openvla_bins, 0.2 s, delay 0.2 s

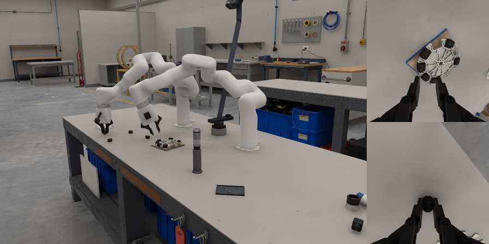R -527 50 2168, 2 97 23, -97 -4 25, 20. L -167 45 1871, 39 89 23, 91 -41 3, 31. Camera 1344, -2 -97 -24

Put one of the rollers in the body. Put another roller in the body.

137 110 118 130 130 132 0 131 126 103 124 118 129 107
